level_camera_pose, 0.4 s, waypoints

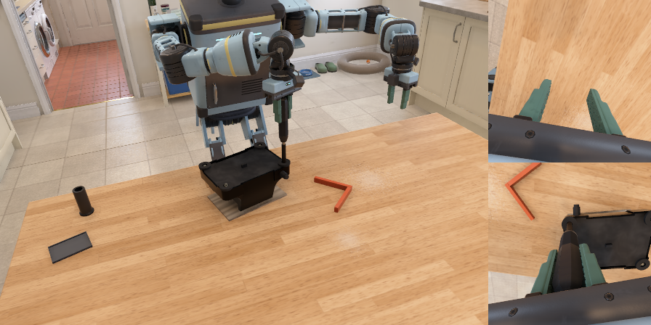R 79 497 1037, 0 100 -1, -77 -1 -64, 29. L 513 598 1297, 1 100 0, 46 0 -89, 51. Base. Camera 1550, -4 53 85, 100 7 0
R520624509500600499423499436029 L628649574501600500546500411051 B500500500

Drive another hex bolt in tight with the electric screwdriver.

R519626509501600501423501436000 L628650574501600500546499411051
